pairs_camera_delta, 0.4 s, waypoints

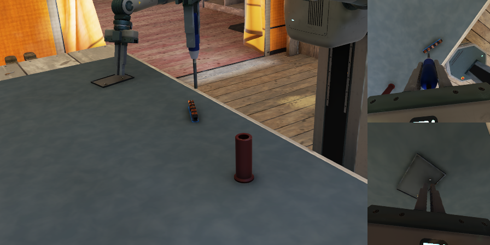R -256 -201 1744, -6 99 12, 93 10 -35, 9. L 28 -238 1278, 6 90 42, 34 -42 84, 33. Base. Camera 573, -6 -90 -42

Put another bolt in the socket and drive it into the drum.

R: position x=+1 y=+16 z=+8 rotation rx=+5.3 ry=+1.7 rz=-1.6 grip=+1 | L: position x=+0 y=-1 z=-2 grip=-10 | base forward=+0 left=+0 turn_left=+0.0
